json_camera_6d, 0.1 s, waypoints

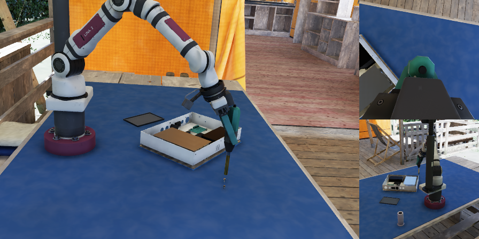R 152 51 1055, 38 85 37, 12 35 -93, 34. Camera 557, 8 -93 -35
{"arm": {"position": [0.152, 0.051, 1.055], "rotation": [0.915, -0.401, -0.034, 0.120, 0.353, -0.928], "gripper": 0.034}}

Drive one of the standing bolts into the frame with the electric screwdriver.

{"arm": {"position": [0.151, 0.051, 1.054], "rotation": [0.917, -0.396, -0.046, 0.105, 0.352, -0.930], "gripper": 0.000}}
